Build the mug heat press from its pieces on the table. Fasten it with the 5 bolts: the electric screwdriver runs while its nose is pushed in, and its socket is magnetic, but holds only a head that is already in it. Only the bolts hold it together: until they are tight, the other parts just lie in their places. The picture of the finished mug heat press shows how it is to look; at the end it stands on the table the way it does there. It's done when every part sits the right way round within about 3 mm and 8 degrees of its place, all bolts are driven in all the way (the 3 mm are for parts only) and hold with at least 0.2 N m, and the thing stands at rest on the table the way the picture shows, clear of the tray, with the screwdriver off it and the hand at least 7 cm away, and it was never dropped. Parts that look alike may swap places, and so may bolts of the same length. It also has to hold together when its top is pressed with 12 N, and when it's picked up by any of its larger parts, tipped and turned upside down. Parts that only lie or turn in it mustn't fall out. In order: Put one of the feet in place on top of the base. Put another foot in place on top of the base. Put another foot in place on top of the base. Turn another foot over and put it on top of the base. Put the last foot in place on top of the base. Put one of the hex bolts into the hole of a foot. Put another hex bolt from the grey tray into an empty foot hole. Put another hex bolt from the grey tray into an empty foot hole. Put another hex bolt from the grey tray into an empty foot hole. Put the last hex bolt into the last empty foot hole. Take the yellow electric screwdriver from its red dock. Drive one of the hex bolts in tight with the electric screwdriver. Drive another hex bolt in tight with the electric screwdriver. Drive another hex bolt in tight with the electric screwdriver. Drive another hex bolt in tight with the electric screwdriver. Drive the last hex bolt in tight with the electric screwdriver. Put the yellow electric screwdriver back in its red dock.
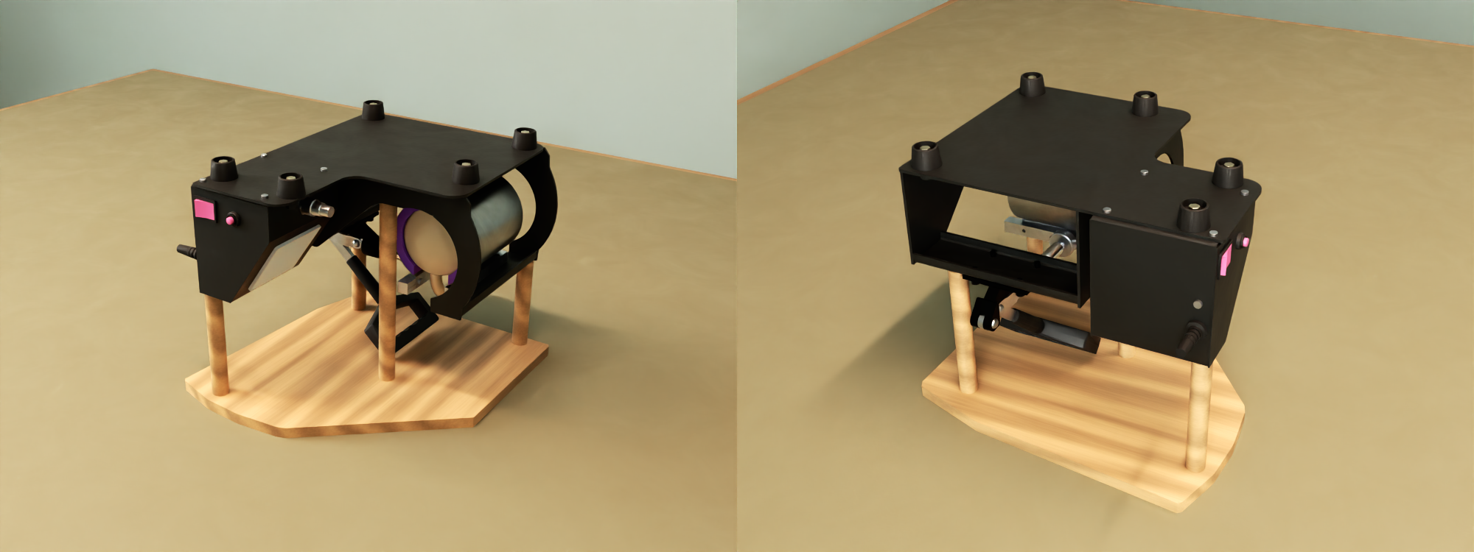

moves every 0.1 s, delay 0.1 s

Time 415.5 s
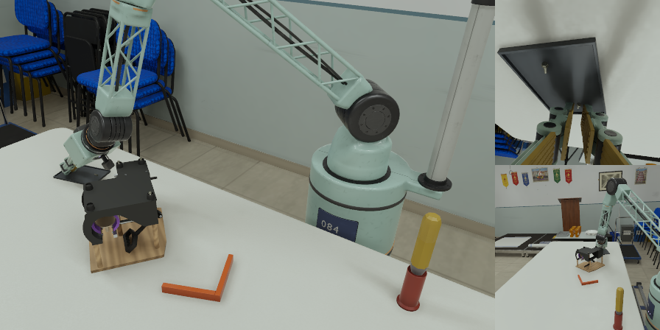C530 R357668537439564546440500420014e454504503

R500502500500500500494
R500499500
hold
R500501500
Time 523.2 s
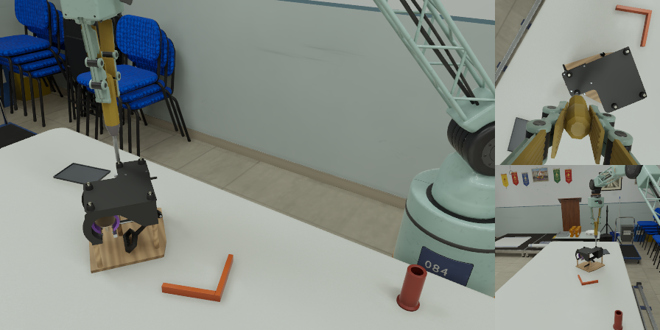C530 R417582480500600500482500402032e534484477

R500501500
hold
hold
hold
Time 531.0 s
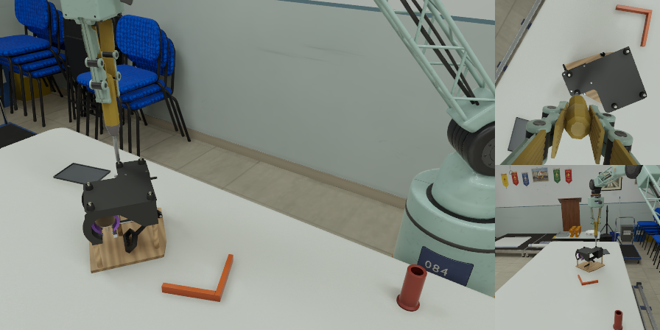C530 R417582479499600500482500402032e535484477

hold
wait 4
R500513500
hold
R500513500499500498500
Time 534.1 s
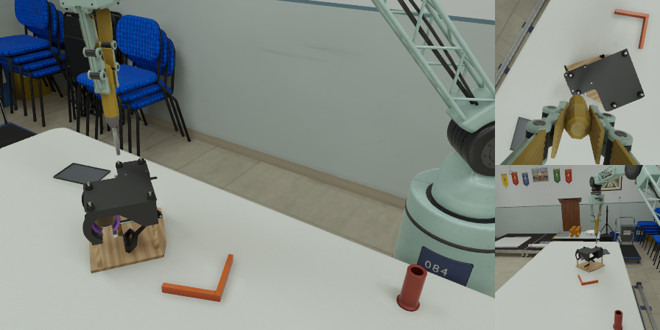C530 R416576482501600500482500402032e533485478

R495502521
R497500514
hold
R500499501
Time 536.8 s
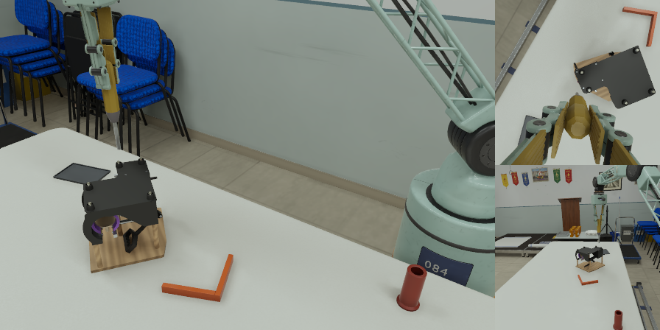C530 R415577489501600500482500402032e532487482

R501500495
R501500494
R501499494
R501500495
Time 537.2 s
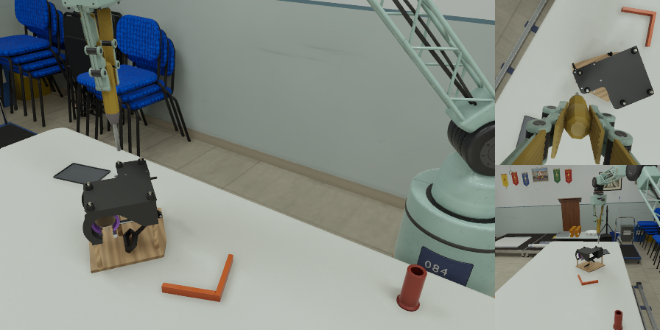C530 R415578487501600500482500402032e532486480

R501499495
R501500495
R501499494
R501500494
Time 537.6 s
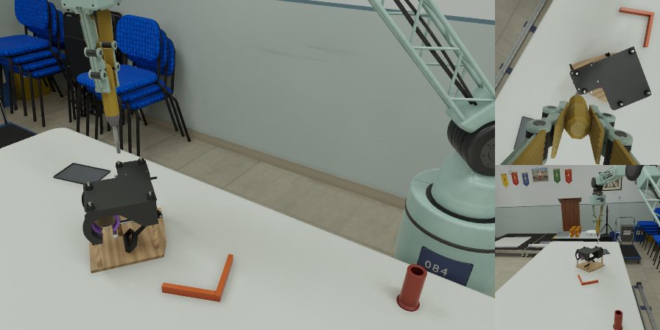C530 R415578485501600500482500402032e533486479

R501500494
R501500495
R502499495
R502500495
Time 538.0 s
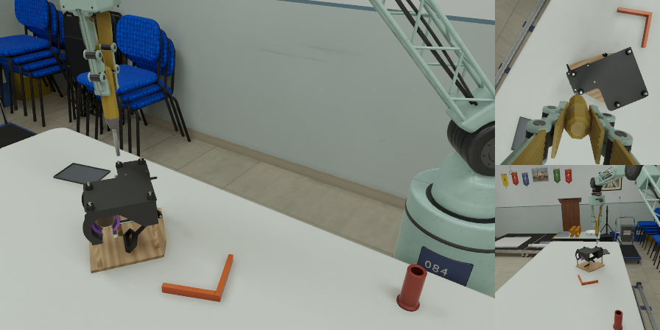C530 R416579482501600500482500402032e533486478

R501501495
R501502496
R501502497
R500502497
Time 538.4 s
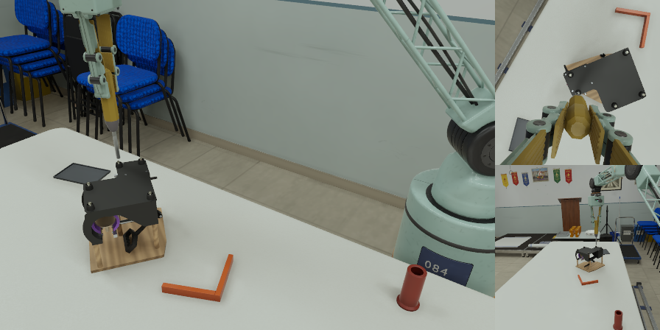C530 R416580480501600500482500402032e533485477

R500503498
R500504499
R501503500
R501505500
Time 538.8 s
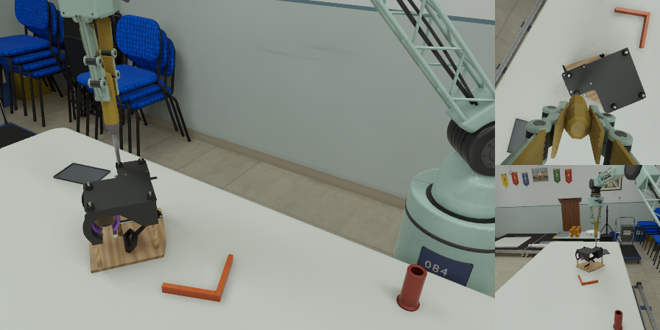C530 R416581480501600500482500402032e534485477

R501506500
R500506500500500500500
R500506500
R500506499
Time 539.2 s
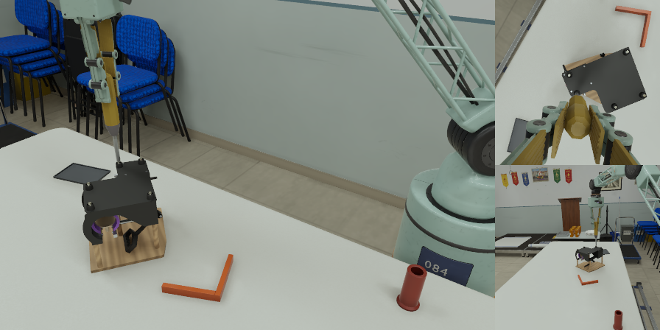C530 R417582480500600501482501402032e534485477

R500506499
hold
hold
hold
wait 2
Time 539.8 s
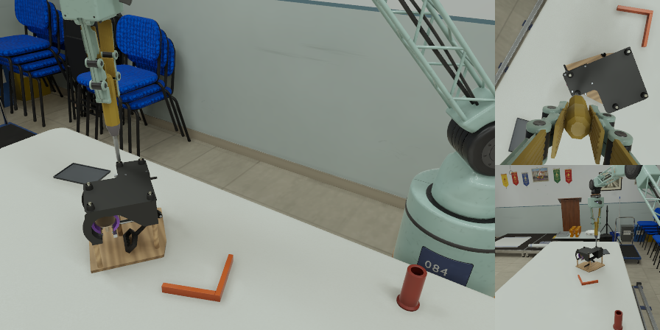C530 R417582480500600501482501402032e534485477

R500507499
hold
hold
hold
hold
hold
hold
hold
R500508499
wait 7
R499509499
hold
R500509499
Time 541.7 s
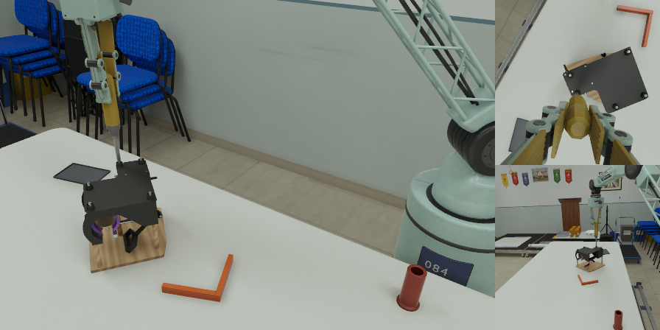C530 R417582480500600501482501402032e534485477

hold
hold
hold
hold
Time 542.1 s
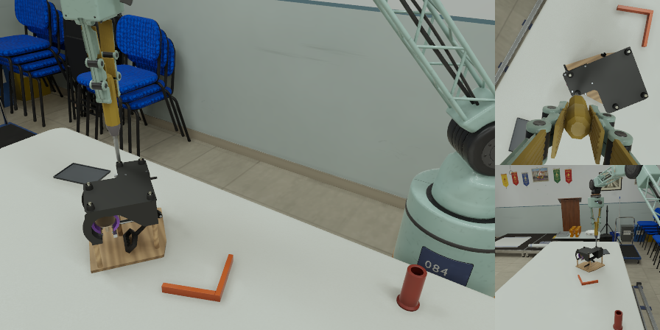C530 R417582480500600501482501402032e534485477

hold
R499510499
hold
R499500500500500500500
R500500499499500500500
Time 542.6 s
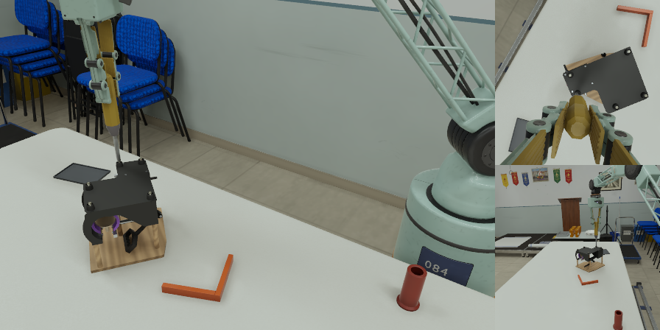C530 R416582480500600501482501402032e534485477

hold
hold
hold
hold
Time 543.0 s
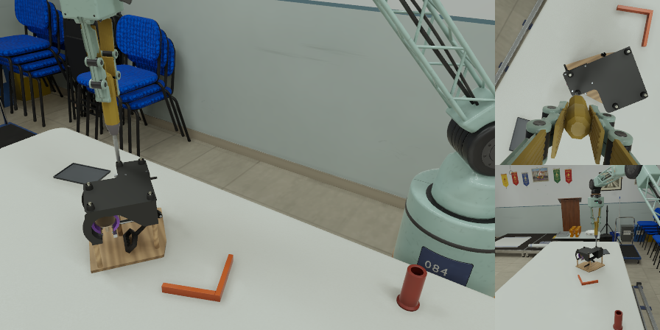C530 R417582480499600501482501402032e534484477

hold
hold
hold
R500502499498500499500
R500503498
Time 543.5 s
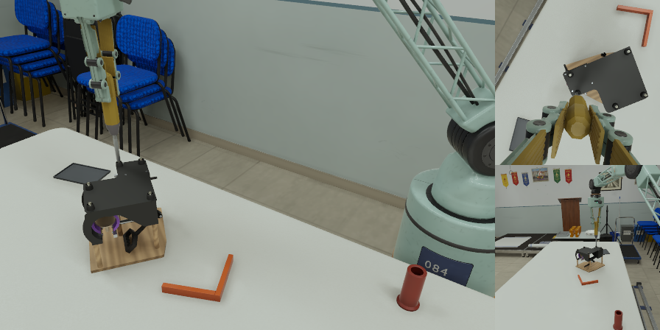C530 R417581480500600501482501402032e534485477

R500504498497500499500
R500505498
R500505498
hold
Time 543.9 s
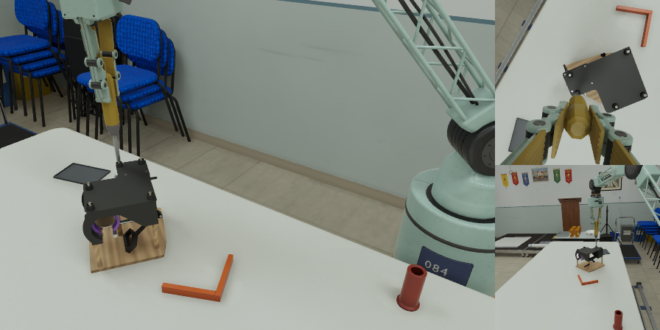C530 R416582480500600501482501402032e534485477

hold
hold
R500505498
hold
hold
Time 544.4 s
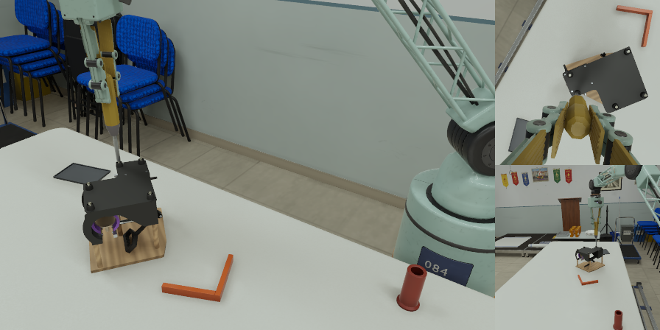C530 R416582480500600501482501402032e534485477

hold
hold
hold
hold
R500505498
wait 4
R500506498
hold
hold
